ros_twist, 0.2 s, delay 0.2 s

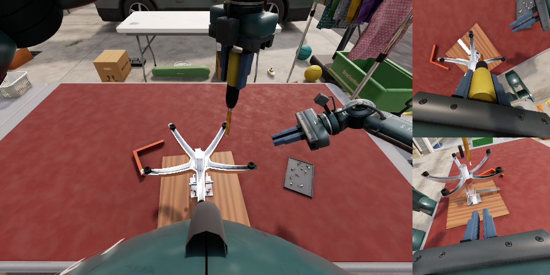R 471 -213 199, 0 88 -48, 100 3 5, 9. L 458 -57 406, -2 2 -100, -73 -68 0, 34. Base. Head 0 47. Camera 109 0 598, 68 0 -73, 0 -100 0

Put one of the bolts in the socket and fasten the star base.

right_twist: {linear: {x: 0.024, y: -0.146, z: -0.118}, angular: {x: -0.97, y: -0.11, z: 0.13}}
right_gripper: {position: 0.009}
left_twist: {linear: {x: -0.014, y: 0.114, z: 0.003}, angular: {x: 0.04, y: 0.00, z: 1.22}}
left_gripper: {position: 0.000}
cmd_vel: {linear: {x: 0.000, y: 0.000}, angular: {z: 0.00}}
head: {pan: 0.00, tilt: 0.00}
